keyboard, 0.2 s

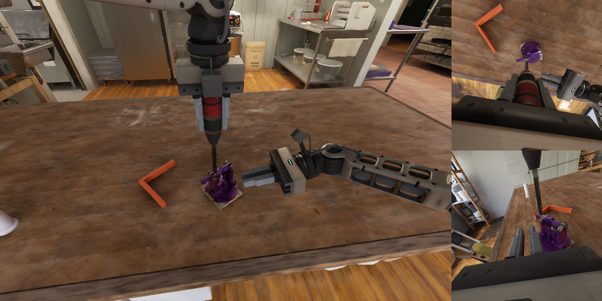R 53 344 295, -97 22 -12, -12 0 99, 12. L -27 204 326, -1 100 1, 99 0 13, 37. Base. Camera 469, 0 65 76, 100 0 0

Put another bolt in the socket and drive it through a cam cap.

L> a1 f1 s1 x37
